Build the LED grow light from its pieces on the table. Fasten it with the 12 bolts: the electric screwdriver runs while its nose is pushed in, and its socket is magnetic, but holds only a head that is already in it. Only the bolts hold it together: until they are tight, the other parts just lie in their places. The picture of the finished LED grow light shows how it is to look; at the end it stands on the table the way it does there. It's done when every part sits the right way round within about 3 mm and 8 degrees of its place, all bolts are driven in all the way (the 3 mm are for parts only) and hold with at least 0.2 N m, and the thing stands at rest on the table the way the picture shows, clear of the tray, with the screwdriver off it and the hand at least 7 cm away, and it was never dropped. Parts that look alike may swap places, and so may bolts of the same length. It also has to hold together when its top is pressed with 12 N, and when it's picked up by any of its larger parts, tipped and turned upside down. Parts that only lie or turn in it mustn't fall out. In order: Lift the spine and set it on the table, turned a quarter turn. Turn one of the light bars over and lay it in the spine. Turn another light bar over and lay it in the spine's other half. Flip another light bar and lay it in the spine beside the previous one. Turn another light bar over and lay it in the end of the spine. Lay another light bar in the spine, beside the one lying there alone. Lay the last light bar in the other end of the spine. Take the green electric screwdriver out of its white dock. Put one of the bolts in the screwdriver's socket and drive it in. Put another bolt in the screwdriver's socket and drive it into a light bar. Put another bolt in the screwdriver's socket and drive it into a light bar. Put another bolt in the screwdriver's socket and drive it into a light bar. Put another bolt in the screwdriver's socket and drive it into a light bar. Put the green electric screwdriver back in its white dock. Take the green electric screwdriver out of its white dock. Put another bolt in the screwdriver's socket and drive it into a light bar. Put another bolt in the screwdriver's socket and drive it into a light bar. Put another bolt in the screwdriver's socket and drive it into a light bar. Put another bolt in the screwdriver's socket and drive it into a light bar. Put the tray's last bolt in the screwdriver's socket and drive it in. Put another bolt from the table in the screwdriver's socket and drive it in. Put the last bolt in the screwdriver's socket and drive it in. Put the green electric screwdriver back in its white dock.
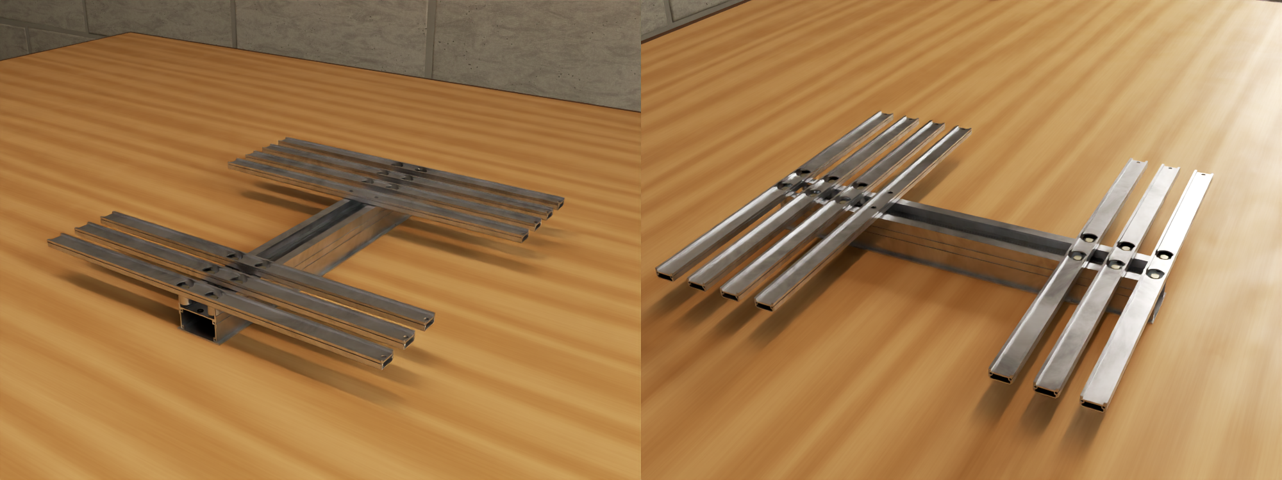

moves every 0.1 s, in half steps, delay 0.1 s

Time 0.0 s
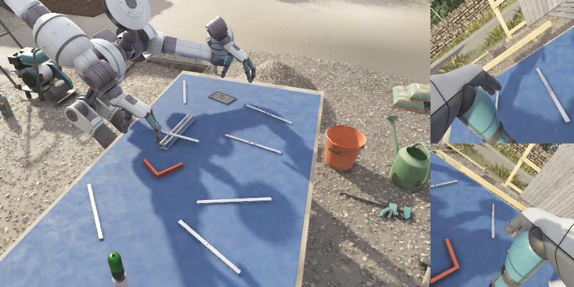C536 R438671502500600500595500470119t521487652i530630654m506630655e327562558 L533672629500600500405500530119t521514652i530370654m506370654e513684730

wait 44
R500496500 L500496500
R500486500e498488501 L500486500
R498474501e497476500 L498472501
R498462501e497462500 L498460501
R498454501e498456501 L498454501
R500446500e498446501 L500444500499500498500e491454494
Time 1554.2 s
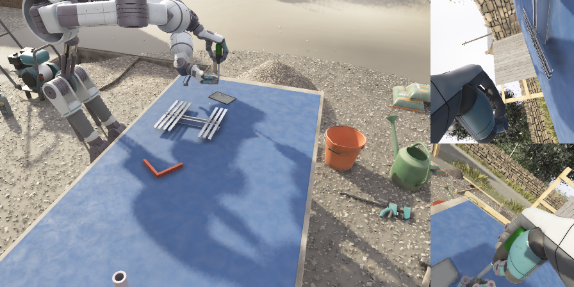C536 R510666673519598495596480481021t521535653i534577655m509576654e425584581 L512699673598518496499527596000t524449633i528435635m509446584e441639800

Re500494503
hold
R500498500
hold
R500500497
hold
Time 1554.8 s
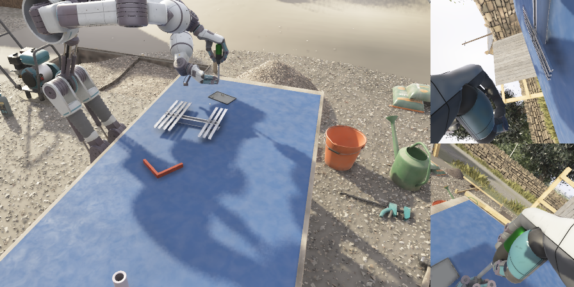C536 R510666673519598495596480481021t521535653i534577655m509576654e425584581 L511699673598518496499527596000t524449633i528435635m509446584e440639800

hold
hold
R501500501
hold
hold
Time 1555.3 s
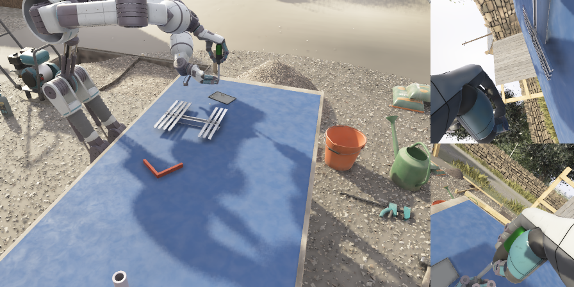C536 R510667673519598495596480481021t521535653i534577655m509576654e425584581 L512699673598518496499527596000t524450633i528435635m509446584e440639800

hold
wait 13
R499500499500492500500t504530490
R499500499500480500500 Lt500497498
R499498499500470500500
R499498499500466500500
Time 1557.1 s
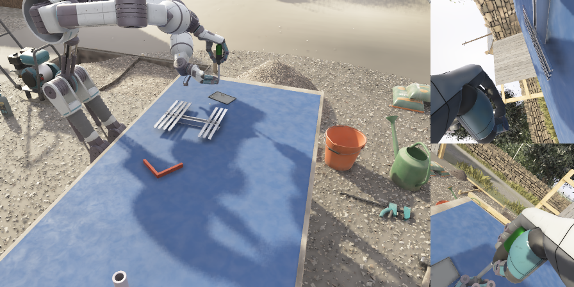C536 R510667673519598496598480490021t521535653i534577655m509576654e423584578 L512699673598518496499527596000t524450633i528435635m509446584e440639800

R498498496500466500500e482498464 Lt500496498
R499500499503468500500t504529490
R499500499503468500500
R500496497501466499500e482494472 Li500502499
R500498497500466500500 Lt501495497m500500499
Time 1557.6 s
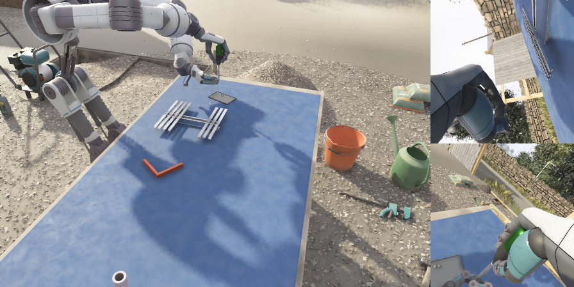C536 R510667673520598502596480521021t521535653i534577655m509576654e419584570 L512699673598518496499527596000t524449633i528435635m509446584e441639800

R500500497500466500500 Li501503499m500499498
R500502497501468501500 Lt501496498i501502500
R500500497501468501500
R500498497501468501500e490478493 Li500502499m500500501
R499500499501466501500
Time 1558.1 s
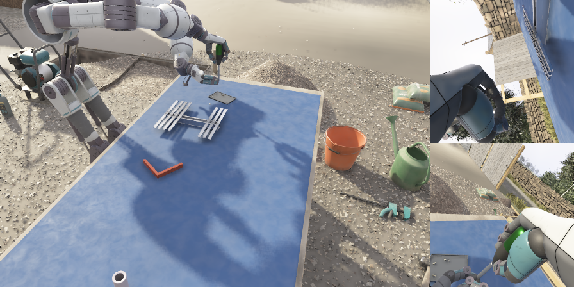C536 R510667673518598507586481547021t521536653i534577655m509576654e416581566 L511699673598518496499527596000t524449634i529435635m509445582e441639800

R499498499501466499500
R499502499501466501500
R501502499501468501500e501464517
R504498498500470500500
R500500500500470500500t504530490e501562473
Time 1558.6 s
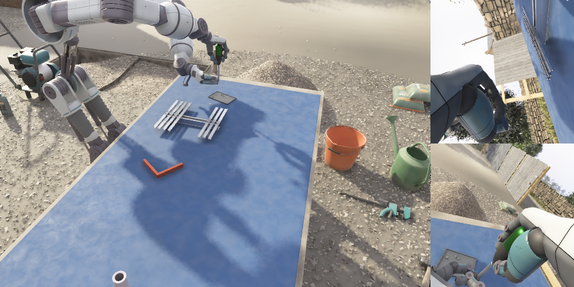C536 R510667673515598512569481570021t521536653i534577655m509576654e416574568 L511700673598518496499527596000t524449633i528435635m509445583e441639800

R501498499500468500500
R500502494501466501500
R501500496501466501500
R501500499501468501500
R501500501500468500500
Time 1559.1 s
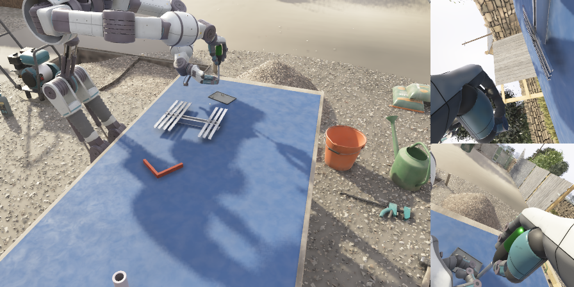C536 R510667672511598516547481586021t521536653i534577655m509576654e416598561 L512699673598518496499527596000t524449633i528435635m509445583e441639800

R501500501500466500500
R500500500500466500500e512548519
R501500499501468501500
R501498499500468500500
R500502500500468500500
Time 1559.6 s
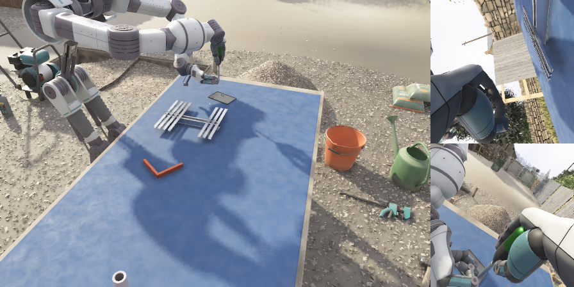C536 R511667672507598519523480595021t521536653i534577654m509576654e418611566 L512699673598518496499527596000t524449633i528435635m509445583e441639800

R501500501500468500500t505529490
R501500501499468501500e522514540
R501500501499468501500
R501500501499468501500
R501500501499468501500t504530490
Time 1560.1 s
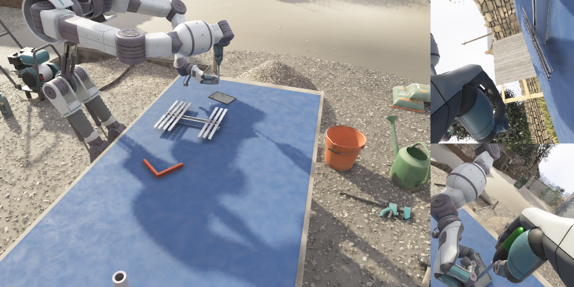C536 R510667672501598520495480598021t521536653i534577654m509576654e423616575 L512699673598518496499527596000t524449633i528435635m509445583e441639800

R501498501499474501500
R501498501497486500500
R500496500 Lt500496497
R500492500e503488503
R500490500
